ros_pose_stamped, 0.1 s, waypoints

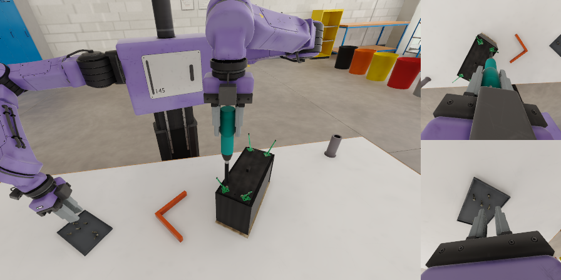R 325 -407 815, 3 24 -97, -99 13 0, 22. L 480 51 1108, 1 0 -100, -42 -91 0, 36. Base. Camera 824 -102 1334, -79 25 -56, 33 94 -4
right_pose: {position: {x: 0.3254, y: -0.4072, z: 0.8145}, orientation: {x: -0.653, y: 0.748, z: 0.079, w: 0.090}}
right_gripper: {position: 0.0218}
left_pose: {position: {x: 0.4799, y: 0.0506, z: 1.1078}, orientation: {x: 0.976, y: -0.216, z: 0.004, w: 0.001}}
left_gripper: {position: 0.0364}
base: {forward: 0.0000, left: 0.0000, turn_left: 0.000}

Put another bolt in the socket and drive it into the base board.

right_pose: {position: {x: 0.3248, y: -0.4109, z: 0.8037}, orientation: {x: -0.650, y: 0.751, z: 0.079, w: 0.091}}
left_pose: {position: {x: 0.4795, y: 0.0513, z: 1.1084}, orientation: {x: 0.976, y: -0.218, z: 0.000, w: -0.001}}
left_gripper: {position: 0.0004}
